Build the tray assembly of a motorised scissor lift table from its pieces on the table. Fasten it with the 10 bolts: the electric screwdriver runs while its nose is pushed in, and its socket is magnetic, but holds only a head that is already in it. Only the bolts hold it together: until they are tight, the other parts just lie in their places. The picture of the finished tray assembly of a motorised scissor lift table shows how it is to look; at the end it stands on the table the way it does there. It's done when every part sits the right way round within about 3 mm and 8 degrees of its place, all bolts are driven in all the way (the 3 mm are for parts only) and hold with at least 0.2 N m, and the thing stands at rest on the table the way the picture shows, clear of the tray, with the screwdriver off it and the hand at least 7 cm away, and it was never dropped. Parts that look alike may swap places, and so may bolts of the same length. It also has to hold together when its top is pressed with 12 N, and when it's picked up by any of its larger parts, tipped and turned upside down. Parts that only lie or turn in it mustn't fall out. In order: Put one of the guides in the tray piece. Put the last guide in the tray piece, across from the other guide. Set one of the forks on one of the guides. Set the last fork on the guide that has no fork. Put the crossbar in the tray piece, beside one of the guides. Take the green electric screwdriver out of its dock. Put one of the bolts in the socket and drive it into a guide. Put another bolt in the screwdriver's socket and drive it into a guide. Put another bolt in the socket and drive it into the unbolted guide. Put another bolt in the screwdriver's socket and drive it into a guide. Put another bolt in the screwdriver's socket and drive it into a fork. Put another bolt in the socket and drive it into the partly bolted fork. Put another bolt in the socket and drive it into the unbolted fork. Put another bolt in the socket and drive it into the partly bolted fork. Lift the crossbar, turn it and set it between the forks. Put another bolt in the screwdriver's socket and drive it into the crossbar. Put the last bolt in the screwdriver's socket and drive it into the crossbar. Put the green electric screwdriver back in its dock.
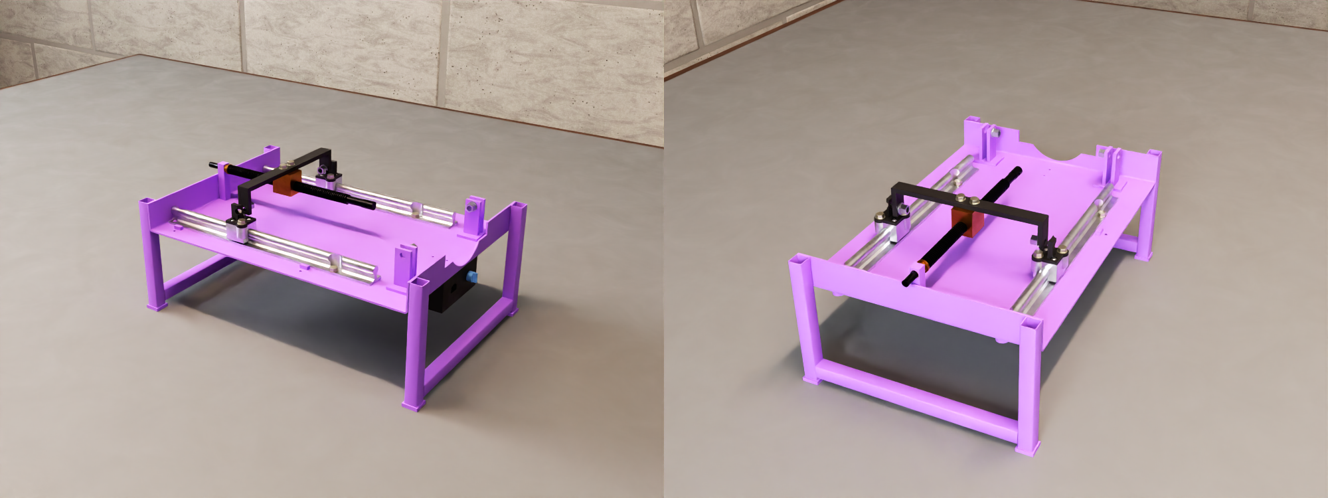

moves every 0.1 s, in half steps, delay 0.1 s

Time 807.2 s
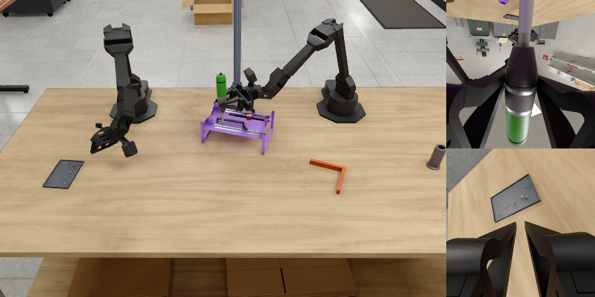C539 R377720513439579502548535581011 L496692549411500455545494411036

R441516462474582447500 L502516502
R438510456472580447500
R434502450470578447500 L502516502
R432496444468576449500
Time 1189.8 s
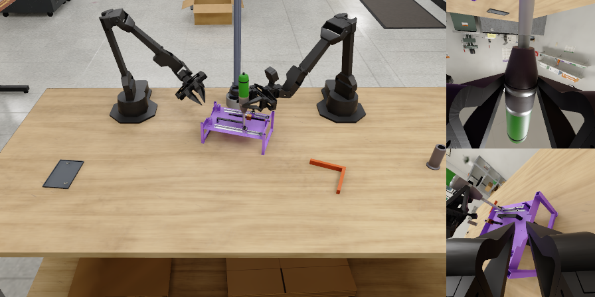C539 R475706574550541423426566487015 L516688542416496446555494416036

hold
hold
hold
hold
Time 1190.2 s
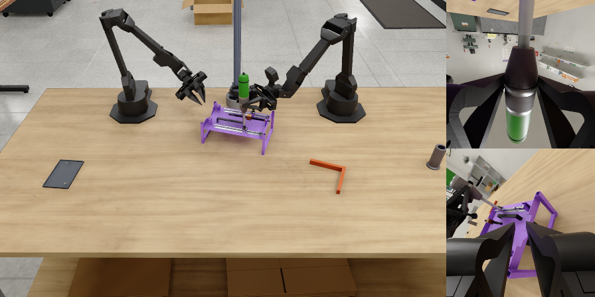C539 R475706574550541423426566487015 L516688542416496446555494416036

hold
hold
hold
hold
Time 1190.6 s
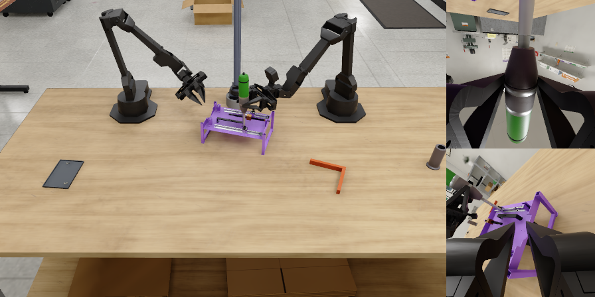C539 R475706574550541423426566487015 L516688542416496446555494416036

hold
hold
hold
hold
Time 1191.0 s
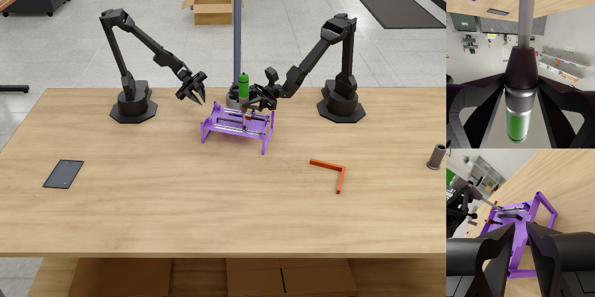C539 R475706574550541423426566487015 L516688542416496446555494416036

hold
hold
hold
hold
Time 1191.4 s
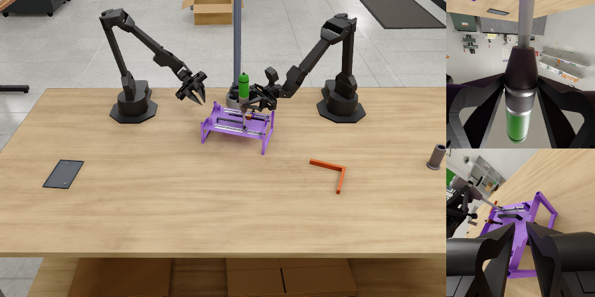C539 R475706574550541423426566487015 L516688542416496446555494416036

hold
hold
hold
hold
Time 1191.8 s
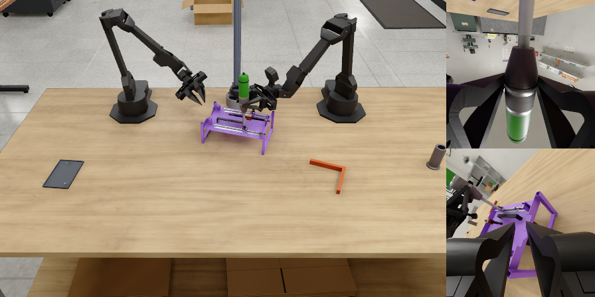C539 R475706574550541423426566487015 L516688542416496446555494416036

hold
hold
hold
hold
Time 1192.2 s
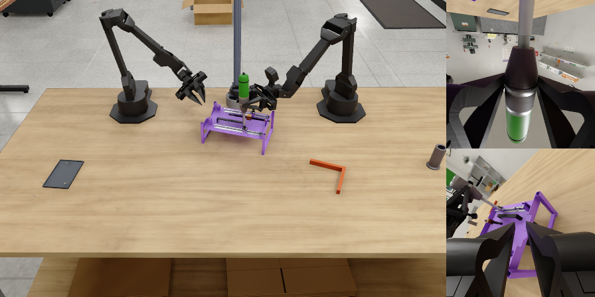C539 R475706574550541423426566487015 L516688542416496446555494416036

hold
hold
hold
hold
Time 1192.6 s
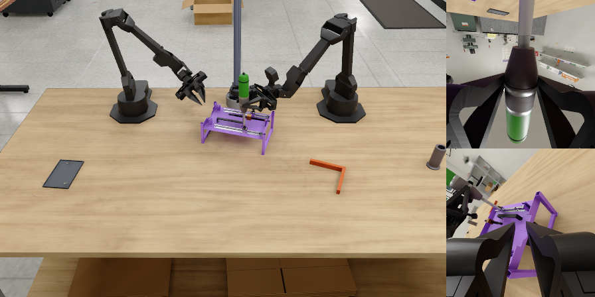C539 R475706574550541423426566487015 L516688542416496446555494416036

hold
hold
hold
hold
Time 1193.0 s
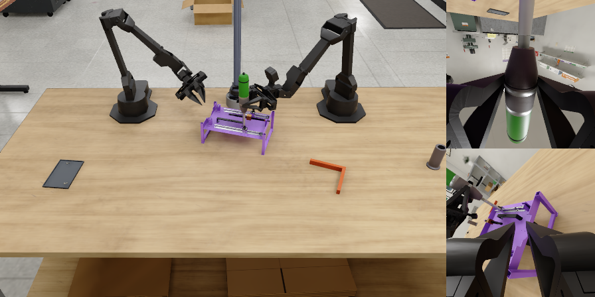C539 R475706574550541423426566487015 L516688542416496446555494416036

hold
hold
hold
hold
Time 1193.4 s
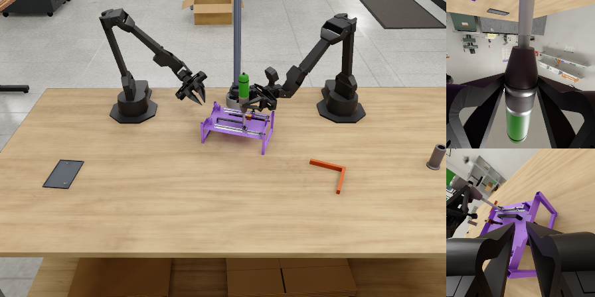C539 R475706574550541423426566487015 L516688542416496446555494416036

hold
hold
hold
hold
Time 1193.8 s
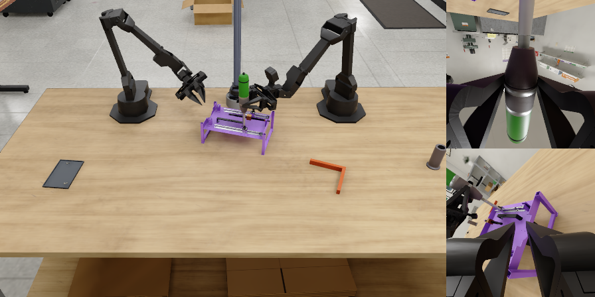C539 R475706574550541423426566487015 L516688542416496446555494416036

hold
hold
hold
hold
